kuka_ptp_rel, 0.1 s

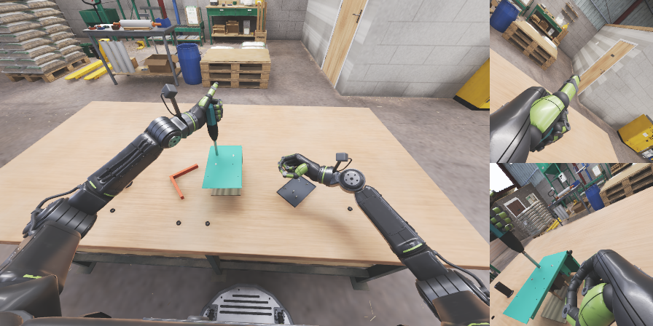R joints 21 40 -26 99 99 -41 23, 493 -98 916, -13 94 -31, 99 13 0, 0, tips 17 39 106, 19 50 107, 7 44 67, -10 42 60, -22 41 54. L joints 50 39 -45 101 40 -29 107, 614 67 1085, 30 -94 -13, -95 -31 1, 0, tips 65 -96 80, 22 -35 66, 5 -34 70, -11 -34 72, -28 -40 76. Torso joints 398. Base. Head 2 47. Camera 102 2 1367, 68 2 -73, 3 -100 0

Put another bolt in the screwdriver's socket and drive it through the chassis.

R: PTP_REL {A1 0.05, A2 -0.04, A3 -0.02, A4 -0.08, A5 0.01, A6 -0.03, A7 -0.02}
L: PTP_REL {A1 -0.09, A2 -0.05, A3 -0.04, A4 -0.13, A5 -0.03, A6 0.14, A7 -0.07}
